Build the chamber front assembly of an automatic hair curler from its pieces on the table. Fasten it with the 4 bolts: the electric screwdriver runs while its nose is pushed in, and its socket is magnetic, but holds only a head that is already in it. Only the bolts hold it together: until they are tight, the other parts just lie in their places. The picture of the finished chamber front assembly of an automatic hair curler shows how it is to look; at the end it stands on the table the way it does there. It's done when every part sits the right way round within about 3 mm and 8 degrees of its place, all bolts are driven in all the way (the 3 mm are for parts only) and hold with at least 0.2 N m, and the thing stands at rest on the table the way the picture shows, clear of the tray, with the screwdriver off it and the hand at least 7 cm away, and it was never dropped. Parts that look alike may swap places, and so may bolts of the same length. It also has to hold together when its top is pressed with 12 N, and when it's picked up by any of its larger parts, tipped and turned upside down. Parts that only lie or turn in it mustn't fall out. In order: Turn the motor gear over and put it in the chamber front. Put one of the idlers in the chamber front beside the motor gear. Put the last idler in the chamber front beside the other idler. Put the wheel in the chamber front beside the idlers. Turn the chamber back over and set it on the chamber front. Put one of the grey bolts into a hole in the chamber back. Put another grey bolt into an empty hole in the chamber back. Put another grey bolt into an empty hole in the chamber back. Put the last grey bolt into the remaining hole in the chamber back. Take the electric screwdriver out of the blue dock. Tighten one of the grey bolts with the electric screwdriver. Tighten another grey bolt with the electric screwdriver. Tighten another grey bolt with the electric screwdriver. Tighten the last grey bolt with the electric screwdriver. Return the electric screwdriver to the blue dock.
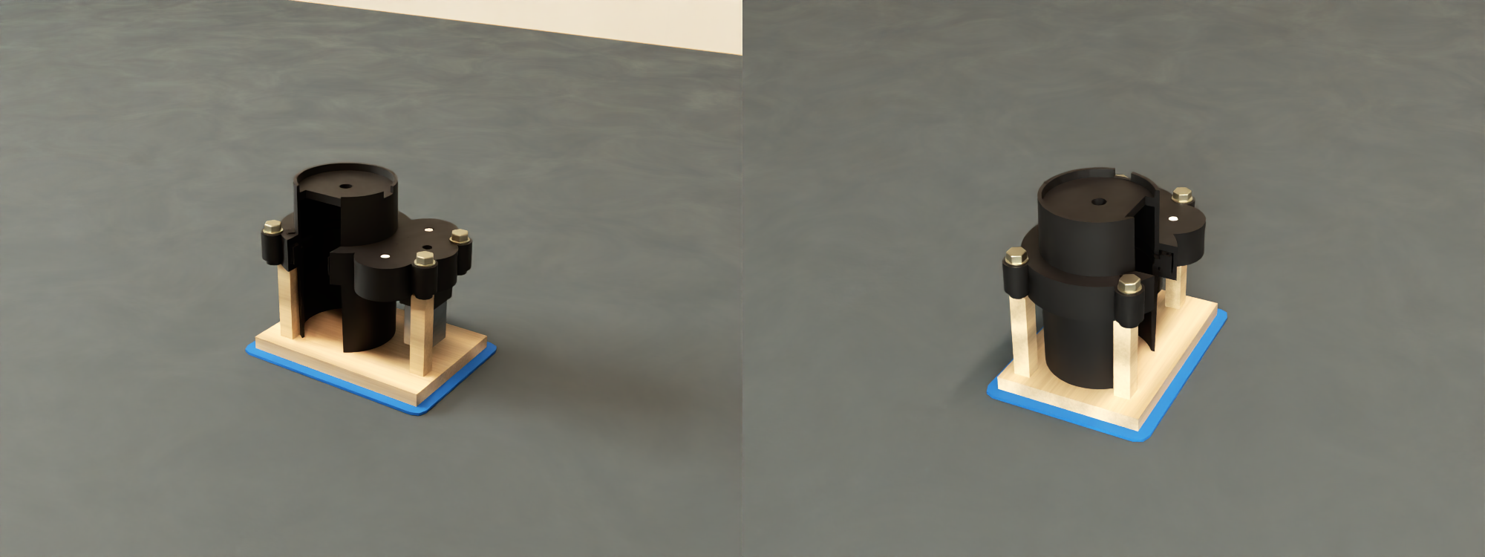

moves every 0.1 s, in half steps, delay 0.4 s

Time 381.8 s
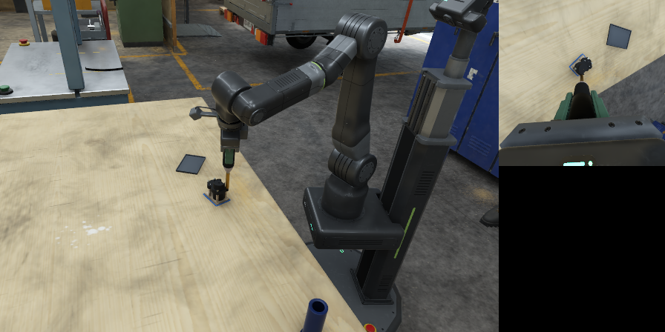C533 R493635467499592539495461592033e571553487

R500468511496500500500
R494458533480500499500
R484458556470500499500
R472468574465500499500
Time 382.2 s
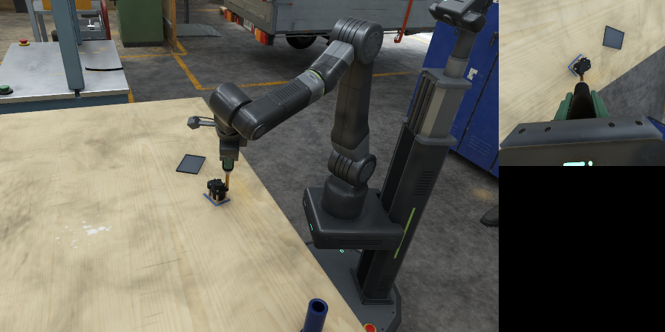C533 R493633464499590544495456590033e569554484

R462478582465500499500
R461488585465500499500
R469496573470500499500
R481508549480500499500
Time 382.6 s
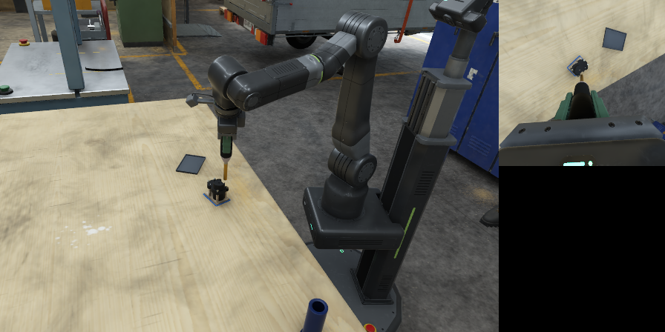C533 R489626475500597524495476597033e574551493

R492514523491500499500
R499508507
hold
hold
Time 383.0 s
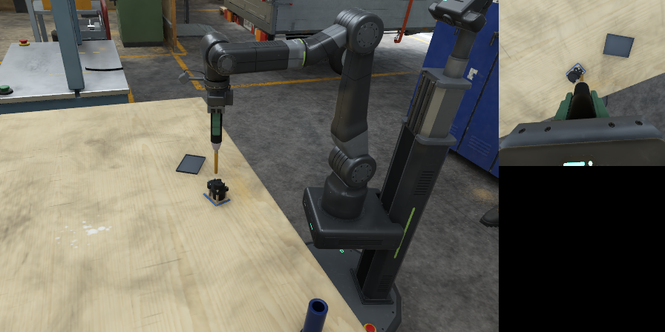C533 R482626490501600502495498600033e572551499

hold
hold
hold
hold
hold
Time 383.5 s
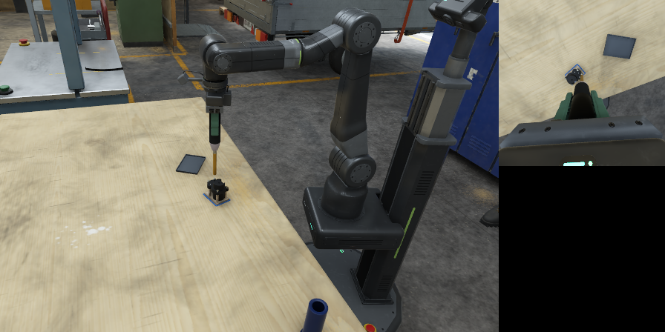C533 R481627491501600501495499600033e572551499

hold
hold
hold
hold
hold
R500498500498500501500
hold
R503496501
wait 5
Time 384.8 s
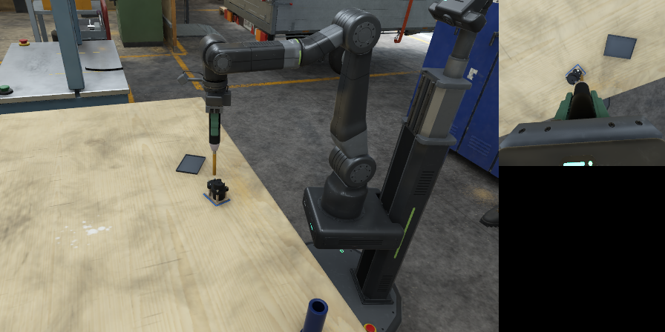C533 R481627491501600500495500600033e572551499

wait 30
R501502502
R501508504
R501510502
R500508500
R502506499
R503504501
R503504501
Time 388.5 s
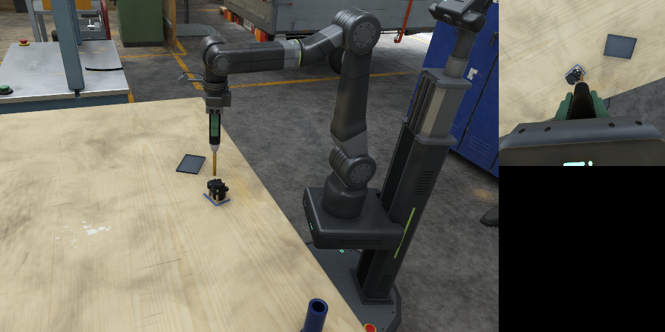C533 R481629492501600500495500600033e571551499

R501504502
R500506500
R500508500503500501500
R502506499
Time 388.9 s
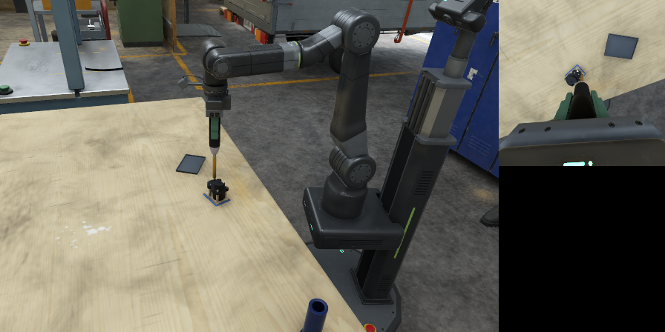C533 R481630492501600500495500600033e571551499

hold
R500506500
R498508501
R500508500
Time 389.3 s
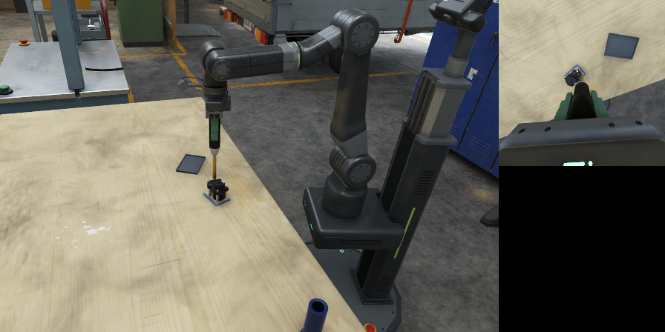C533 R481631492501600501495500600033e570552499

R501508502
hold
hold
R500508500
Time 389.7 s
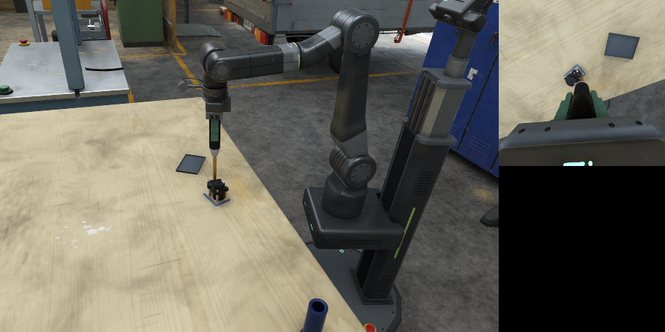C533 R481632491502600500495500600033e570552499

hold
R500508500
R498510501
hold
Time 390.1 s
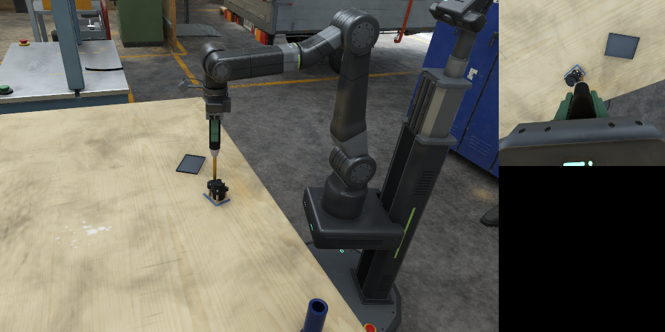C533 R481632492501600500495500600033e570552499

hold
hold
R500508500
hold
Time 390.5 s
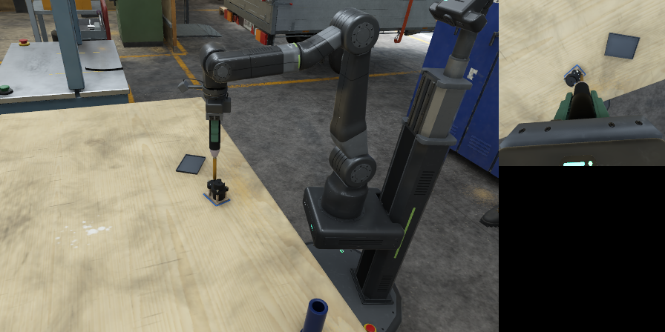C533 R481632491502600500495500600033e570552499

hold
hold
hold
R501508502
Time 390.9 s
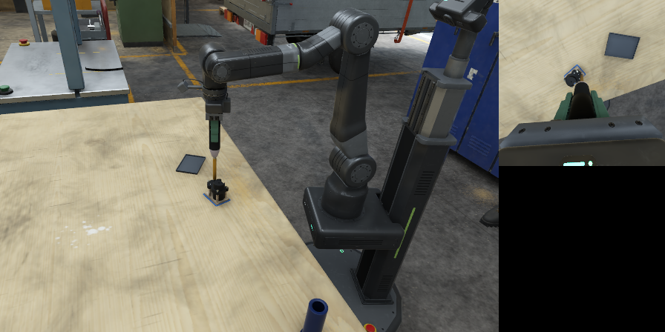C533 R481633491502600501495500600033e570552499

hold
R500510500
hold
hold
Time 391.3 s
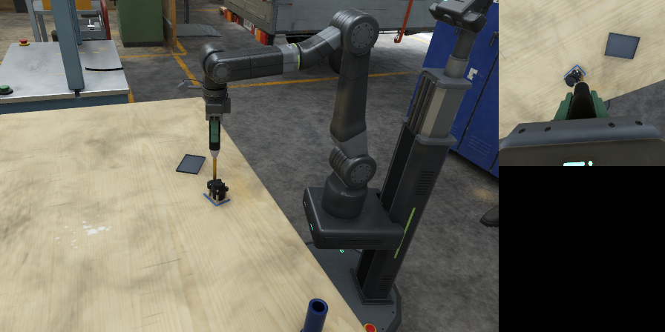C533 R481633491501600501495500600033e570552499

hold
hold
hold
hold
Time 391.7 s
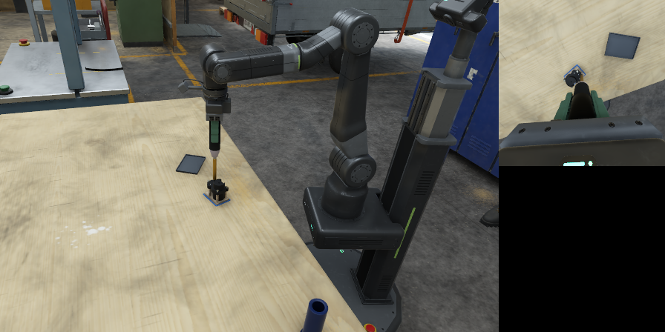C533 R481633491501600501495499600033e570552499

hold
hold
hold
hold
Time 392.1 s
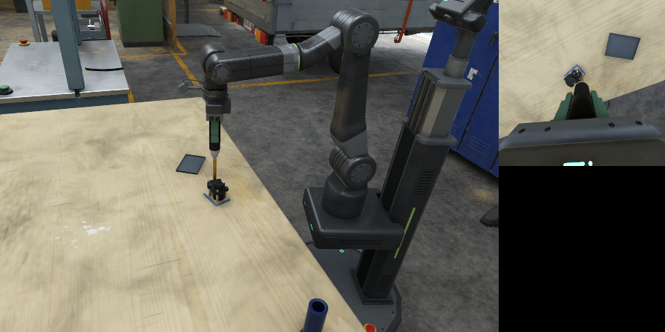C533 R481633491501600501494500600033e570552499

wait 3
R499508498503500501500
R502506488509500501500
R504506477519500503500
R504506468525500503500
R504506462529500503500
R502508458533500502500
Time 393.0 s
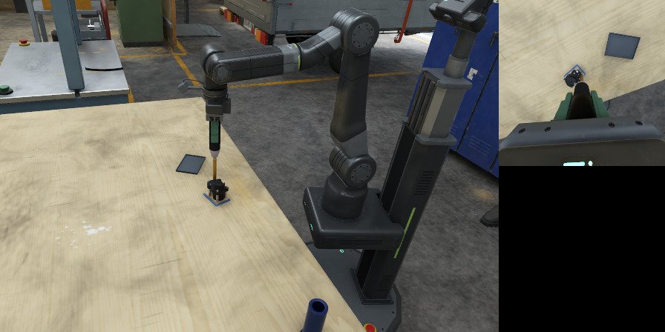C533 R481633491501600502495498600033e570552498

R502510458533500502500
R502510462529500501500
R501508471522500502500
R501502482513500501500
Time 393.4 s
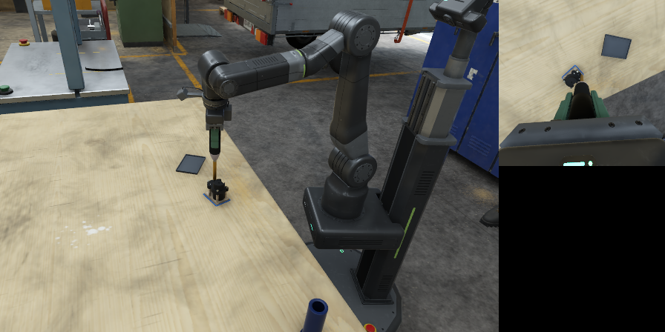C533 R482633483499597523495477597033e568553492

R501490491507500501500
R501480497
R501470508496500500500
R496460523482500499500
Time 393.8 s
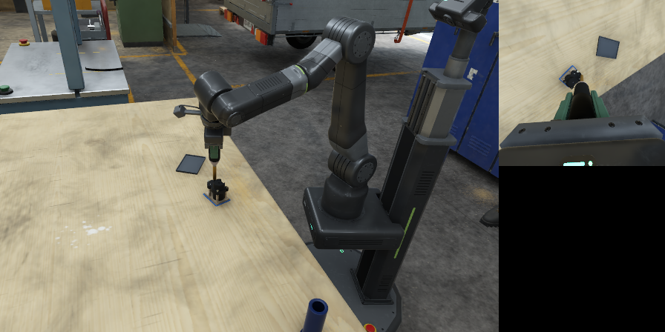C533 R482635475499590543495457590033e564555485

R492458533471500499500
R489466537466500501500
R487478538465500499500
R486488536465500499500
